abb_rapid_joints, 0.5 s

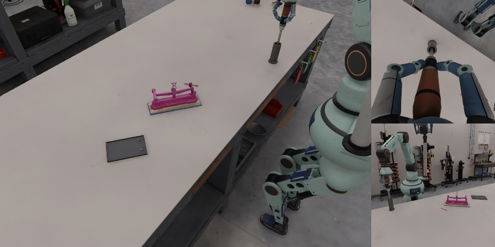R joints 38 19 99 5 55 -130, 371 -303 234, -2 -1 -100, 1 100 -1, 22, tips 0 -25 146, 14 7 142, -14 7 142. Torso joints 253. Base. Camera -11 951 836, 42 -55 -73, -80 -60 -1
MoveAbsJ [38.4,19.4,99.0,5.2,55.0,-130.5], vmax, fine, tool0;
g_MoveTo 21.8;
Set_thumb [0.0,-25.5,145.5];
Set_index [14.0,7.2,142.3];
Set_middle [-14.0,6.9,142.3];
Set_torso [253.1];
Set_base [0.0,0.0,0.0];

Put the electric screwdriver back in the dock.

MoveAbsJ [38.0,22.6,101.1,5.5,49.6,-130.7], vmax, fine, tool0;
g_MoveTo 6.9;
Set_thumb [0.0,4.9,128.1];
Set_index [-4.0,-10.8,127.3];
Set_middle [5.0,-12.2,126.3];
Set_base [0.0,0.1,0.0];
